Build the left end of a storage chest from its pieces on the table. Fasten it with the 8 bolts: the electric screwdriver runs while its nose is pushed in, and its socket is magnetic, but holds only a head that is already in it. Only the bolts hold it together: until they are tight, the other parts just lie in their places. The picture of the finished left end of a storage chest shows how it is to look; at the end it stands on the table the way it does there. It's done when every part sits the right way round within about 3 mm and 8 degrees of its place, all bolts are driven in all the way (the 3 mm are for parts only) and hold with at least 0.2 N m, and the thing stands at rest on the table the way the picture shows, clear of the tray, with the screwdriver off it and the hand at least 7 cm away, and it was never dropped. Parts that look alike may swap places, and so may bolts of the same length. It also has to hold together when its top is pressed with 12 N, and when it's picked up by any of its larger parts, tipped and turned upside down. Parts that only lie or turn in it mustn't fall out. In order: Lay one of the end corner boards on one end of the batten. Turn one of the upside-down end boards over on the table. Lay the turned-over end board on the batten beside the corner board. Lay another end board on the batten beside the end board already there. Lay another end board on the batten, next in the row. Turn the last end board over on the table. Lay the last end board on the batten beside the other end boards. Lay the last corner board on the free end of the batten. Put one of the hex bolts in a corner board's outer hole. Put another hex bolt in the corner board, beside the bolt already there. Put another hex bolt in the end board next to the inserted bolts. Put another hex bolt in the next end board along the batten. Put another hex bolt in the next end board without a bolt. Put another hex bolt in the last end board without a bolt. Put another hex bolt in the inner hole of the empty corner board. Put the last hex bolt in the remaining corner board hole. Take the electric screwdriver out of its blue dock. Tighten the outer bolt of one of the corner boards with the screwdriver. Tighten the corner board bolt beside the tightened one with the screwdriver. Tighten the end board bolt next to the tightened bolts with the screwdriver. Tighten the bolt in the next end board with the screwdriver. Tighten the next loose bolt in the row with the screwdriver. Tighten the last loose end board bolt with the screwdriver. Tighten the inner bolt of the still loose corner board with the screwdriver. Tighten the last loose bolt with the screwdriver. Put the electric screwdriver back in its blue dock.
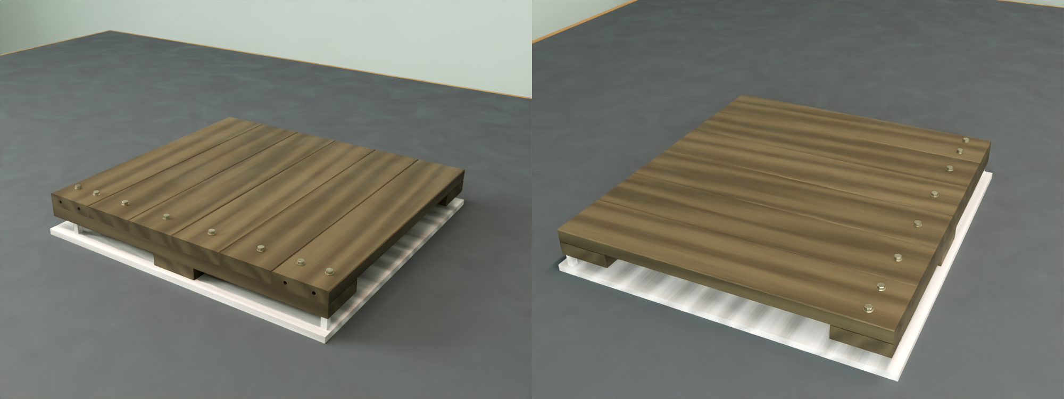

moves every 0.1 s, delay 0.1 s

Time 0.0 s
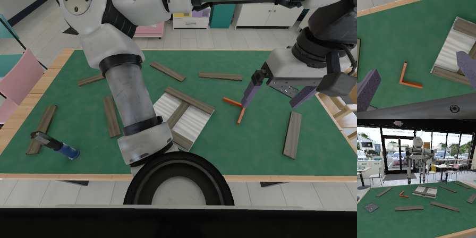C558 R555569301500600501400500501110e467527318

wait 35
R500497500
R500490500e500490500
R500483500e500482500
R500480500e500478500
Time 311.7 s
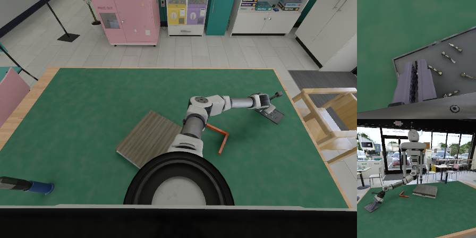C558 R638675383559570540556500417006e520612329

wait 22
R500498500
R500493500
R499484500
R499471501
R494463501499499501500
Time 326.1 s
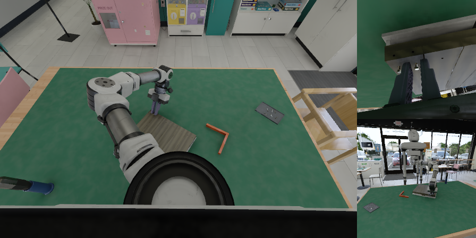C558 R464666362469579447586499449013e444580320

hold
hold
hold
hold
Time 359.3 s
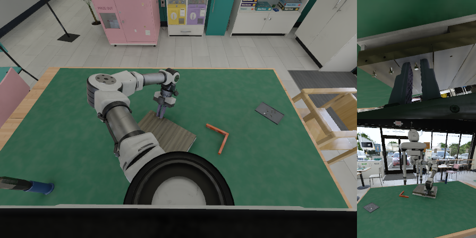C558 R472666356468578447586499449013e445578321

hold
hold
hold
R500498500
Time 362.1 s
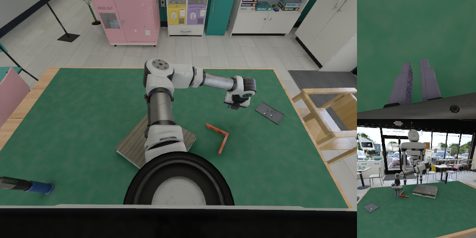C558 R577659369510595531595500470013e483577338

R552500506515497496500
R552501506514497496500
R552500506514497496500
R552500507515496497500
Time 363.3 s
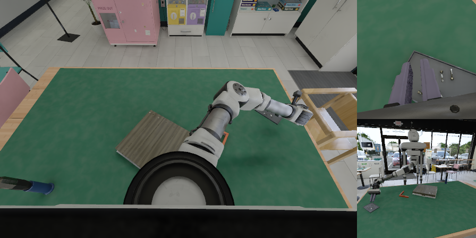C558 R637660376513561578599500483013e544591327

R507525502
R501526501501500500500
R500522500
R499514500
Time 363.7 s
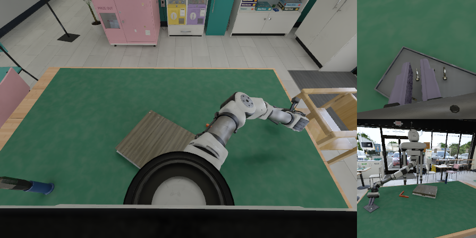C558 R640669376513558580599500484013e550598321

hold
hold
hold
R500500501
hold
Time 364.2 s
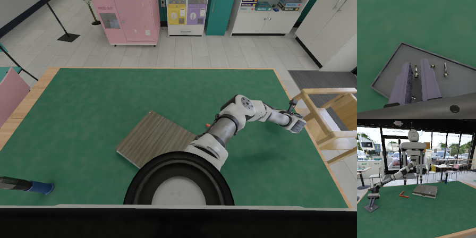C558 R640671376513558580599500484013e551600319

hold
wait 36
R499501500500501500500
R498502501500503500500e496496505
R497503501500504500500
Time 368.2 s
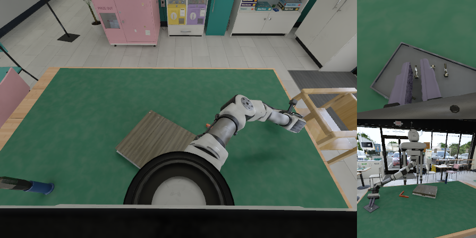C558 R640672376514558580599500483013e551600320

R498504501
R499505500
R500505500
R500504500
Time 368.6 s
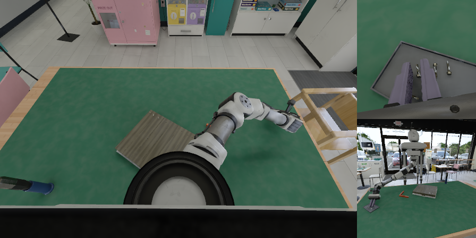C558 R639673376516558580598500480013e549599321

R500503500
R500502500
R500502500
R500502500
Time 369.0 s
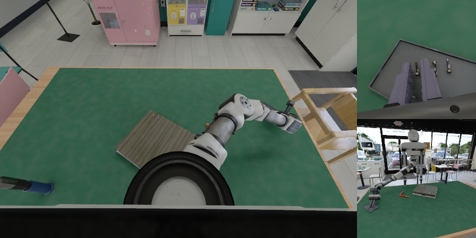C558 R639674376516558580598500480013e550600320

R500502500
R500502500
R500502500
R500503500
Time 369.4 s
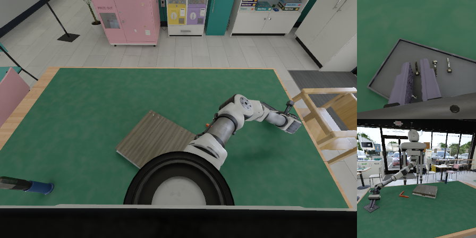C558 R639675377516558580598500480013e550600320

hold
R500500500
hold
hold
hold
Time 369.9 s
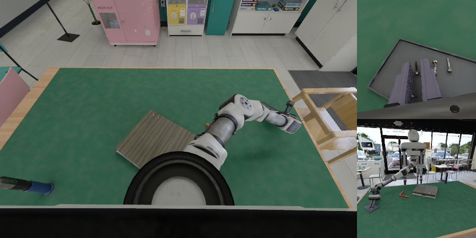C558 R639674376516558580598500480013e550600320

hold
hold
R500500500500500500487
hold
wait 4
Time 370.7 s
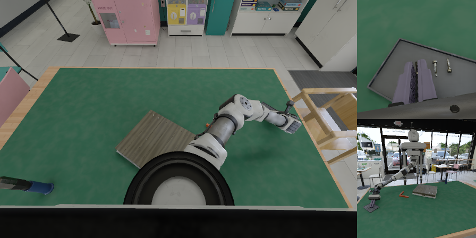C558 R639675376516558580598500480006e550600320

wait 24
R500497500
R500492500
R500483500
R500473500
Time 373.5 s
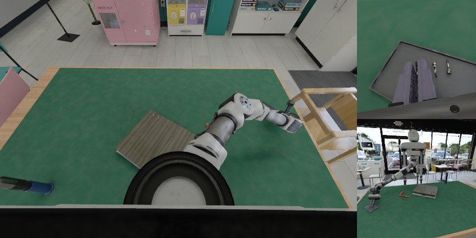C558 R639672376516558580598500480006e549599321

R494465499498500501500
R481464496495501501500
R467471494492502502500
R456484493489503503500
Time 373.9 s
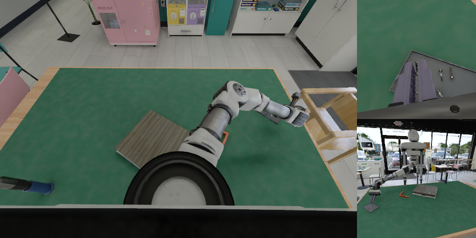C558 R634659375517562577598500479006e543591327

R451495493487503503500e448482522
R449501493486503503500
R449501492486503504500
R448501491486503504500
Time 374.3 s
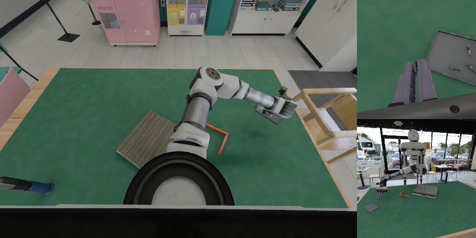C558 R615657372517574565597500474006e523584336

R449500491486503504500
R448501491486503504500e450488504
R449502491486503504500
R449501492486503504500
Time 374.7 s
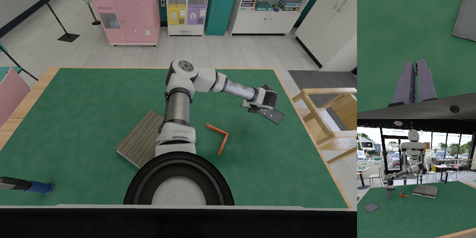C558 R594657369515586549595500470006e502579339

R449500492486503505500
R449500492486503505500
R449501491486503505500
R448501491486503505500
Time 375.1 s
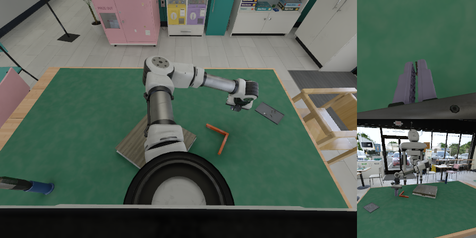C558 R574657365511594531594500466006e483575338

R448500491486503505500
R448500491486503505500
R449500491487503505500
R449501491487503506500
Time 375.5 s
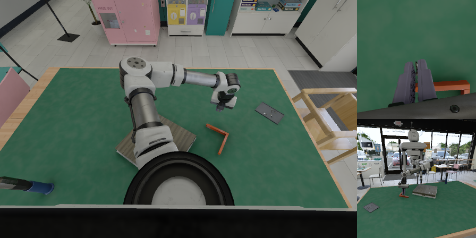C558 R553657362506599513593499462006e467573333

R449501491487503506500
R448500492487503506500
R448500492487503506500
R449500492487503506500
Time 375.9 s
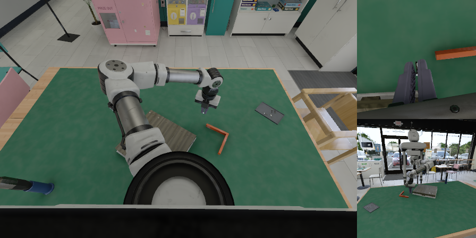C558 R532657358498600495591499458006e455571327

R450500492487503506500
R449499491488503506500
R449499490488503507500
R449499491488503507500
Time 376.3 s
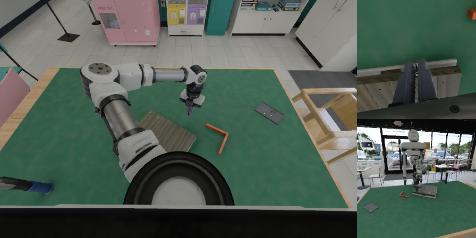C558 R511657354490597478589499454006e446569322

R451500492488503507500
R453501492488503506500
R459501493490503506500
R468501495492502505500
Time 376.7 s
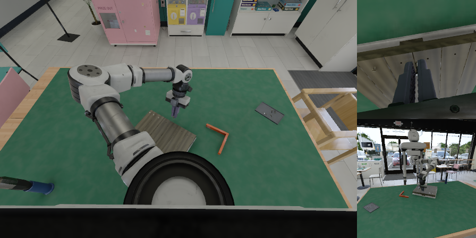C558 R492657351480591463587499451006e441568318

R479504496495502503500
R487509498497501502500
R494512498
R498512499
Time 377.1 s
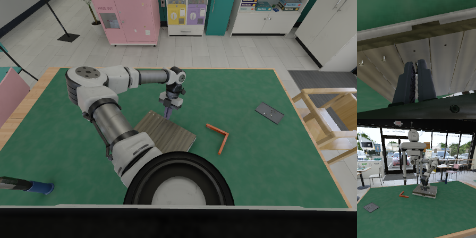C558 R483659350476587458586499449006e440568316

R500510500
hold
hold
R500500500
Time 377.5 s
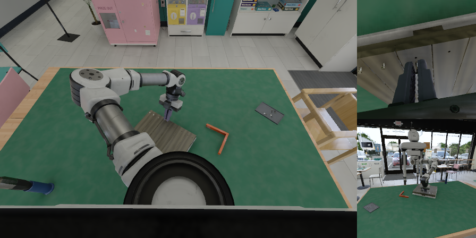C558 R483663350475587458586499449006e440570317

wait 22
R500501500
R500502500
R500503500499500499500
R500503499
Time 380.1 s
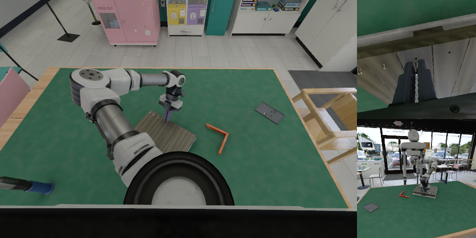C558 R483663350476587458586499449006e440570317

R500503499
R500503500
hold
R501502500
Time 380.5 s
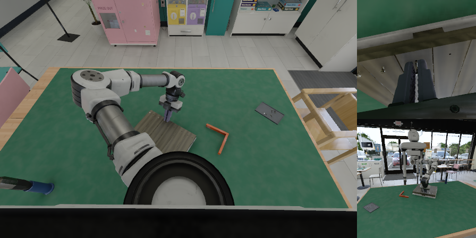C558 R483664349476587457586498449006e440571317

R501502500
R500502500
R500502500
R500502500
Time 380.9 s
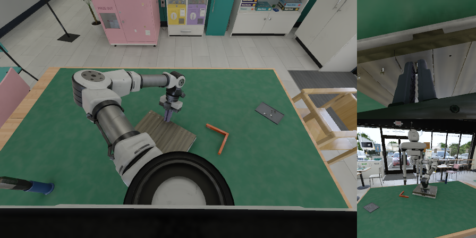C558 R483665349476587457586498449006e440572317

hold
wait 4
R500501500
hold
R500502500
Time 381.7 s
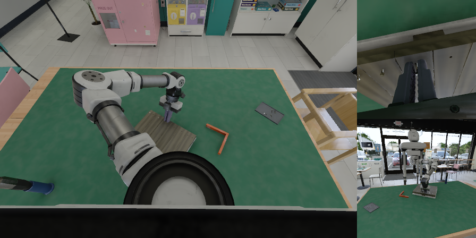C558 R483666349476587457586498449006e440572317

R500502500500500500514
R500502500500500500507
hold
hold
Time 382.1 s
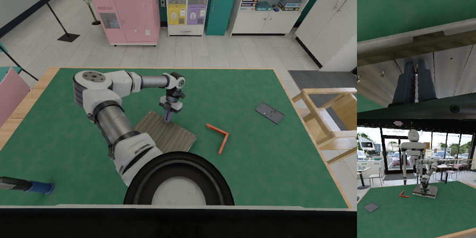C558 R483666349476587457586498449008e440573317

hold
hold
hold
hold
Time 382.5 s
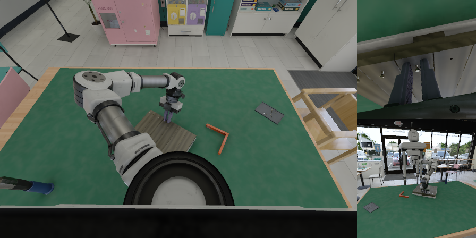C558 R483666349476587457586498449013e440573317

hold
hold
hold
hold
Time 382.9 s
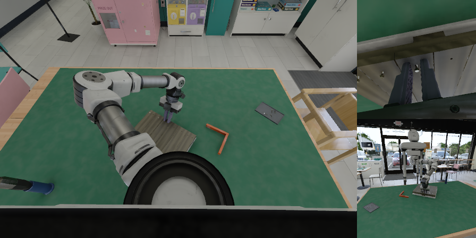C558 R483666349476587457586498449013e440573317

hold
hold
hold
hold
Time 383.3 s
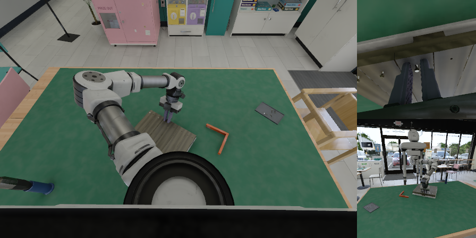C558 R483666349476587457586498449013e440573317

hold
hold
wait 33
R500499500
R500494500
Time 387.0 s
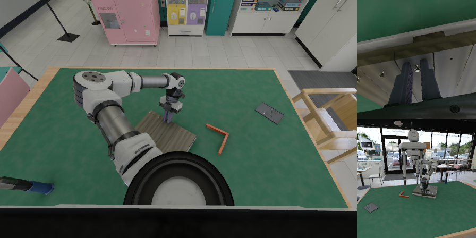C558 R483666349476587457586498449013e440573317

R502489500501500500500
R511483501503500499500
R522481503505500498500
R536486506508499496500
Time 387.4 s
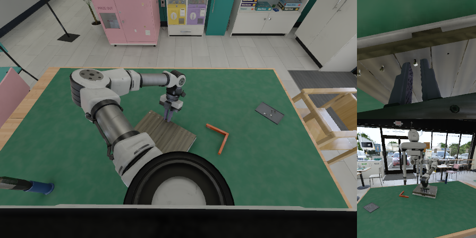C558 R485662349477588459586499449013e440570317

R547494507510499495500
R552499507511499494500e512506510
R553500508511499493500
R553500507511498493500
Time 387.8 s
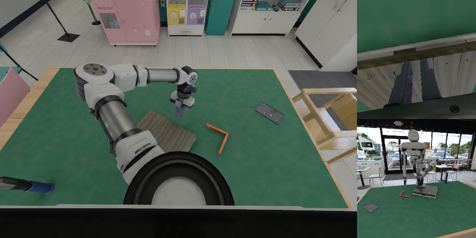C558 R502658352483594470587500450013e444568320

R553499507512498493500
R553500506512499493500
R552501507512499493500
R552501508512498493500
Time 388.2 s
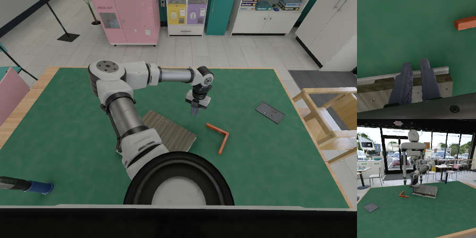C558 R524657355492599486588500452013e451569325

R552500509512498493500
R552499508512499493500
R553499508512499494503
R553500507512499494500
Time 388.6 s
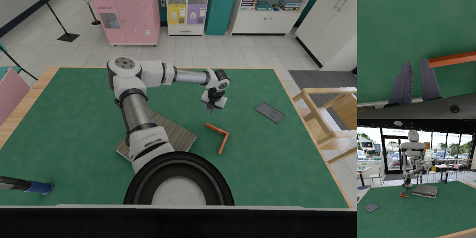C558 R545657358502600502589500454013e461571331

R553501507512499494500
R552501507512498494500
R552501508512498494496
R553500508513499493500
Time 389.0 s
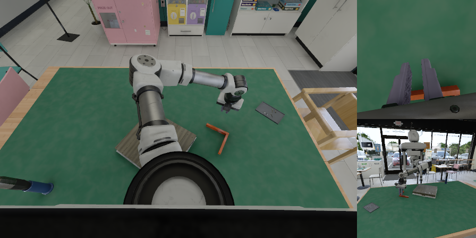C558 R566657361509598518589500455016e476573336

R553499508513499494495
R553499508512499494505
R552500508512498494500
R552501508513498494500
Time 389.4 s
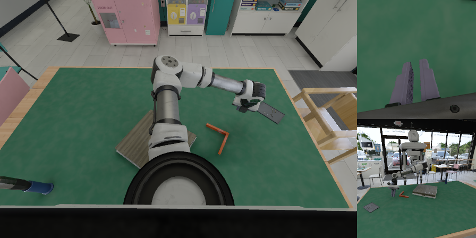C558 R588657364517592535590500457011e492576339

R552500507513499494500
R553500507513499494500
R553500508513499495500
R552500508513498495500
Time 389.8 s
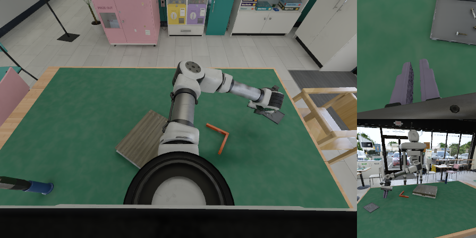C558 R610657367523583550591500459011e510581339

R551500508513498495500
R552500508513499494500
R552500508512499495500e548511480
R547500508511499495500
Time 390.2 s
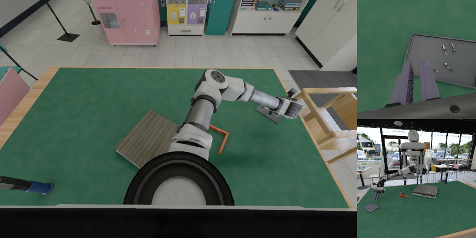C558 R631657370528571564592500461011e529586334

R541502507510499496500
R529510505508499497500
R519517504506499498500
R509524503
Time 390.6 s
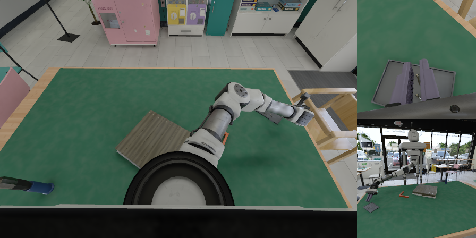C558 R648659372530561574592500462011e546592325

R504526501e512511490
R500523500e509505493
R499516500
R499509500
